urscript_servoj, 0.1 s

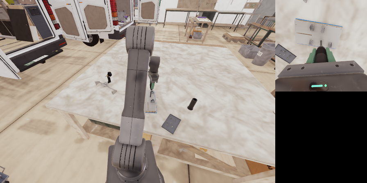R joints 17 45 74 1 61 69, 576 -220 163, 0 1 -100, 100 7 0, 32. Torso joints 449. Base. Camera -86 -12 736, 73 -10 -68, -13 -99 0
servoj([0.2917, 0.7867, 1.2958, 0.0164, 1.0664, 1.2074])
rq_move(180)
set_torso([0.449])
set_base([0.000, 0.000, 0.0000])

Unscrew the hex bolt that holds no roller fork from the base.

servoj([0.2912, 0.7882, 1.2988, 0.0139, 1.0616, 1.2152])
rq_move(255)
